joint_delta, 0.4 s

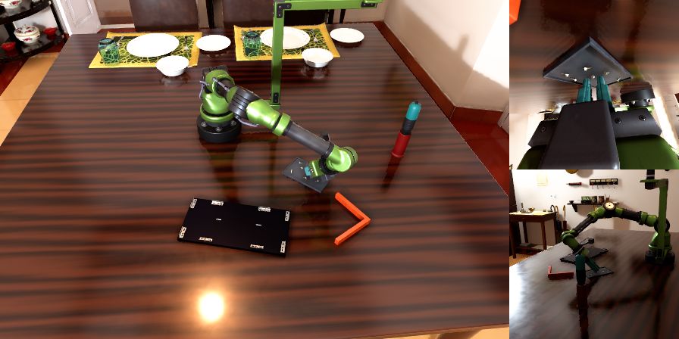R joints -12 70 54 70 -65 115 6, 281 300 26, -60 -21 -77, 33 -95 0, 13. Camera 1111 41 865, -71 6 -70, 9 100 0

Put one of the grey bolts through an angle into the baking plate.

R499503498499500496502500
